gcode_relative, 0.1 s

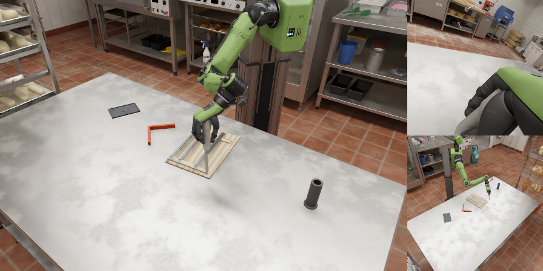R 490 -531 185, 17 -12 -98, -4 -99 11, 21, tips 17 16 124, 24 51 125, 8 54 125, -10 43 57. Base. Camera 1328 -779 845, -77 23 -59, 28 96 0

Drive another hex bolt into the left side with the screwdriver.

G91 G1 X-2.7 Y0.2 Z0.5 A0.1 B1.5 C0.3 S5.8
